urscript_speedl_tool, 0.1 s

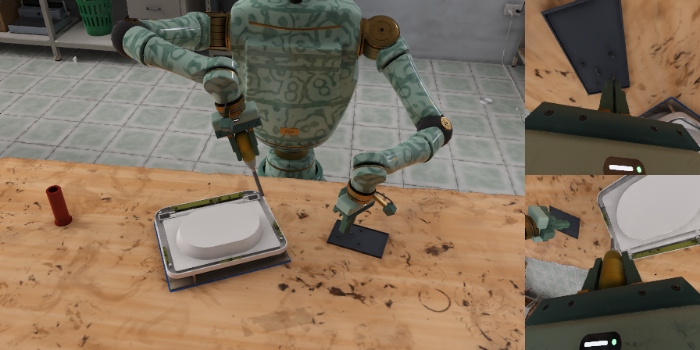R -37 685 1002, 26 96 -2, -95 26 -15, 33. L 220 895 956, -17 98 7, -75 -8 -66, 2. Base. Camera 937, 0 60 80, 100 0 0

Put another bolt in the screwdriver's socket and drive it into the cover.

speedl(in_tool([0.112, -0.161, 0.096, 0.43, 0.11, 0.00]), a=5) # right
rq_move(255) # right
speedl(in_tool([-0.007, 0.010, -0.005, -0.03, -0.21, -1.09]), a=5) # left
rq_move(255) # left
set_base([0.000, 0.000, 0.00])
